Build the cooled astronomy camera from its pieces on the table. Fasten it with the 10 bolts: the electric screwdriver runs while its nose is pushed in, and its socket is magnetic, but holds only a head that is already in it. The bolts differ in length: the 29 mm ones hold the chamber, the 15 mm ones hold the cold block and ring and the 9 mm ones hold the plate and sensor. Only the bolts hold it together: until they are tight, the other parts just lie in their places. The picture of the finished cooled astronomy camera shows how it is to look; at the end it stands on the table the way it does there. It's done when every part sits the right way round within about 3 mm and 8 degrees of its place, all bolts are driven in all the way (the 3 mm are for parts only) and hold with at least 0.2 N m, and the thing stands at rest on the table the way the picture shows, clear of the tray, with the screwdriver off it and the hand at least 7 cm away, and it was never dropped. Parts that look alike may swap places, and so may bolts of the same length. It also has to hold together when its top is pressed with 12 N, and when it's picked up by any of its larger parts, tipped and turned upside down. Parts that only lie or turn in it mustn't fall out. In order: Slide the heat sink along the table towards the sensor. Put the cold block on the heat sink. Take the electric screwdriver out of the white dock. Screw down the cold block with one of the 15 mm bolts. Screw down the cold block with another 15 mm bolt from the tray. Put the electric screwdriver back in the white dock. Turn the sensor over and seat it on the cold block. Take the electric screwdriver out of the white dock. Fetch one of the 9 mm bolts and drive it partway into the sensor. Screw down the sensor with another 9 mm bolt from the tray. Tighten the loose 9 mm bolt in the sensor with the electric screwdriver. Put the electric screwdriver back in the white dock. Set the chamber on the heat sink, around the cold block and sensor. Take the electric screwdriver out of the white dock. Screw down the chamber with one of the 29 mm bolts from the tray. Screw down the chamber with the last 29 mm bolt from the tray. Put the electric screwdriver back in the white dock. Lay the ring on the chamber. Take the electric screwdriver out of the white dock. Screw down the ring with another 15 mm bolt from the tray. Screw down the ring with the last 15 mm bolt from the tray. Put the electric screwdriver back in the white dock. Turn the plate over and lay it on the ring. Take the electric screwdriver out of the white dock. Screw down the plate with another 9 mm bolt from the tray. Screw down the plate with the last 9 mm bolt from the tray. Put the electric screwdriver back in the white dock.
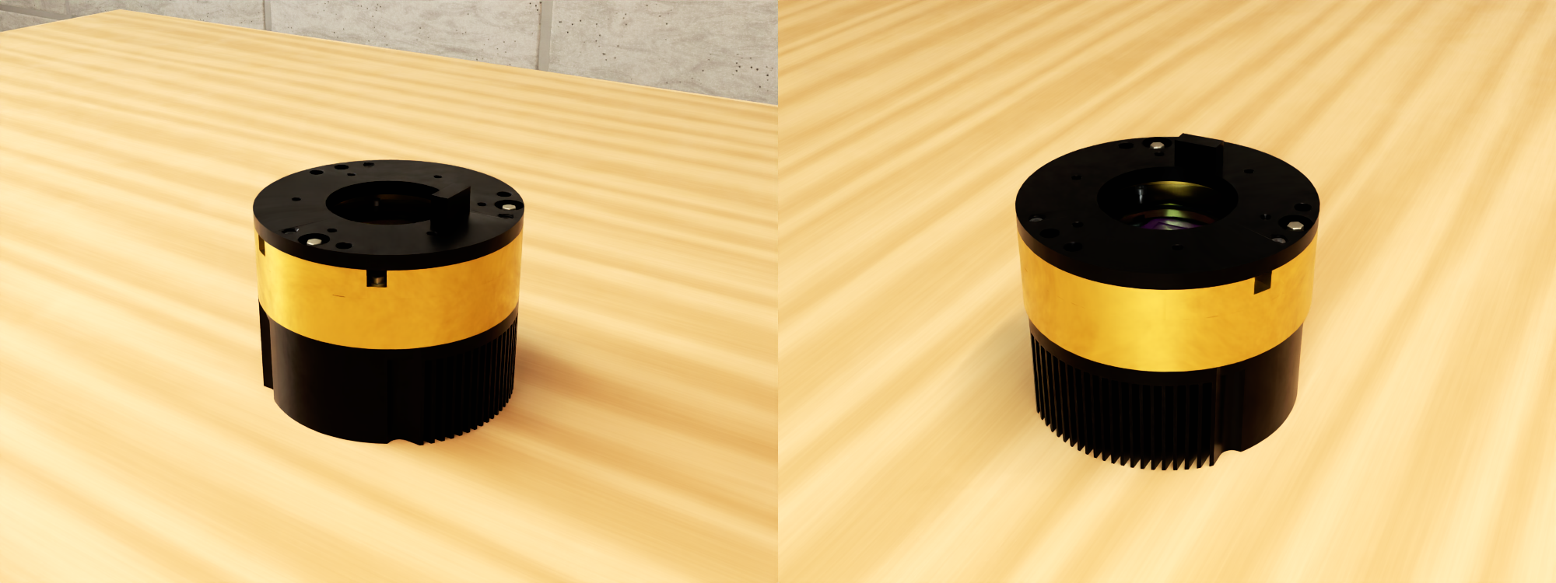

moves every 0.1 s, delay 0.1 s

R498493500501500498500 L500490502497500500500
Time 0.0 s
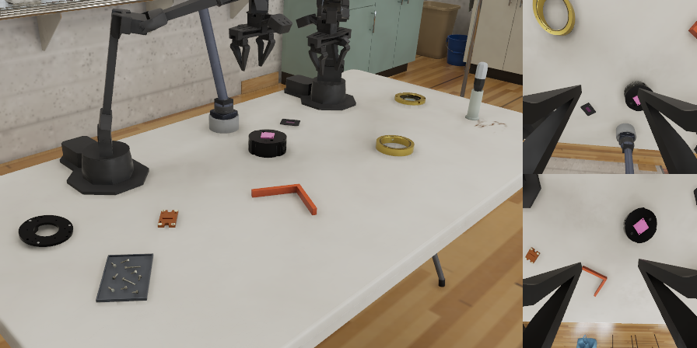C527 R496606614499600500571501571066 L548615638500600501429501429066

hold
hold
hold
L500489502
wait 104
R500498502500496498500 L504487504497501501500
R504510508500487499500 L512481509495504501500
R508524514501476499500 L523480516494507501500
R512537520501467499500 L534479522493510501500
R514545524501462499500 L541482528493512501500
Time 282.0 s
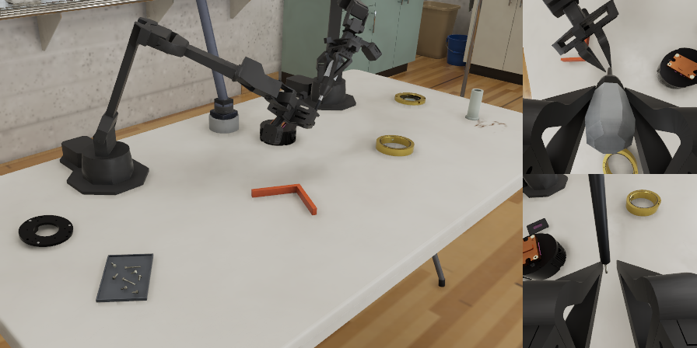C527 R537647617551567555569506428016 L549618632462581455468534589033

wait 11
R499474498500500495500 L498490500
R494469492499499495500 L498492500498500501500
R487464486497496494500 L497491500
R481461482493492492500 L494489500499500500500
R474464479486484489500 L487488502501501500500
R467467476479475486500 L479488505504502499500
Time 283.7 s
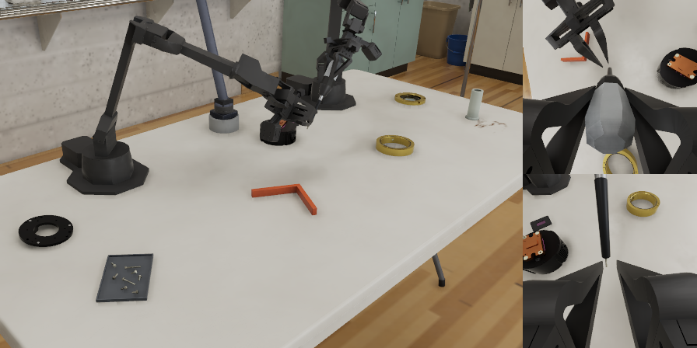C527 R534644614550567554572503431016 L549618632462581456468534589033

R462472474473468484500 L468489510508503497500
R458476473470463484500 L458491517513503494500
R455479470468459484500 L451492522517502491500
R453480466466456485500 L447492526518500489500
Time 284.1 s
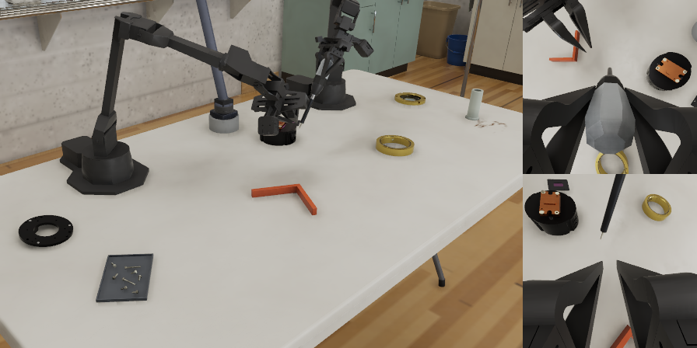C527 R524641607542575551589478459016 L541618635464587465470525592033

R450480462465453487500 L446491529518498485500
R446480460465452489500 L448489533518495482500
R444479459467452492500 L454489532515494481500
R444479459469453495500 L463491529510493482500
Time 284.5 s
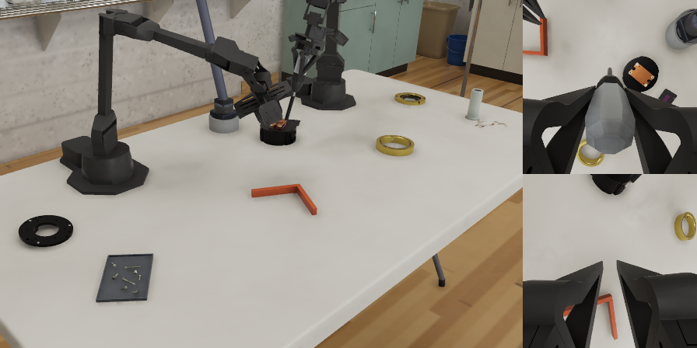C527 R509639596528588539591462519016 L525618644478597486470507595033

R443478457471454498500 L475497522506494486500
R442477455473455501500 L485503515503496491500
R445477457476458503500 L493499509499498496500
R452478462479464504500 L498488506496499500500
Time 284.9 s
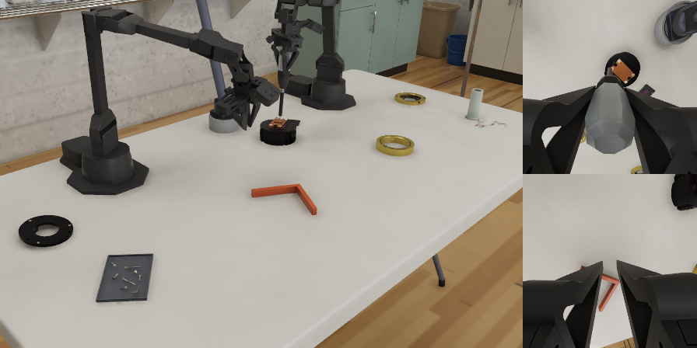C527 R492636583514597521564476573016 L516619652496600497464502593033

R462481470484472504500 L500484505495499501500
R471484478488480503500 L501480504
R480487486492488501500
hold
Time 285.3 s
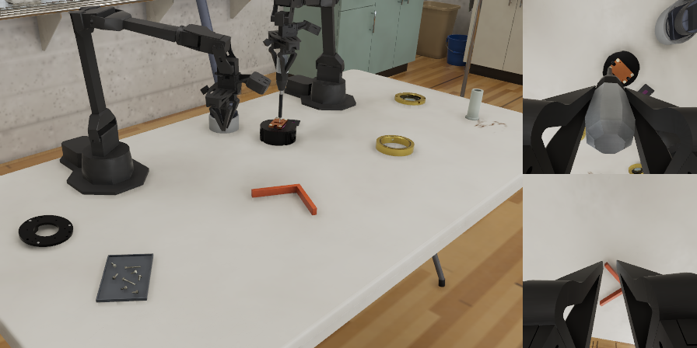C527 R480633573503600505535494594016 L515621653498600497463502593033

hold
R496491498499499498500
R497491499
hold
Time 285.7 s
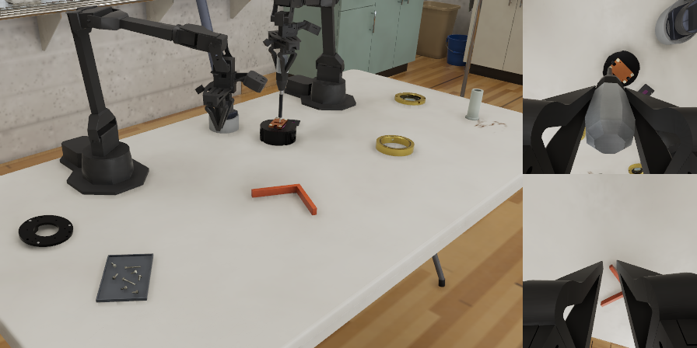C527 R477632571501600502530498595016 L515621653498600497463502593033

hold
hold
hold
hold
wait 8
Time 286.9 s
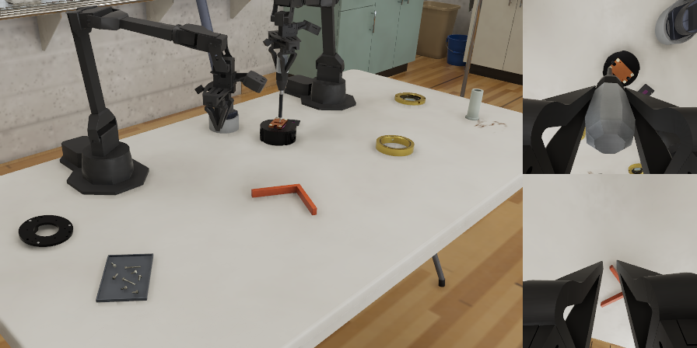C527 R477632571501600502530498595016 L515621653498600497463502593033

hold
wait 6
L501480503
L502481503
L503482503
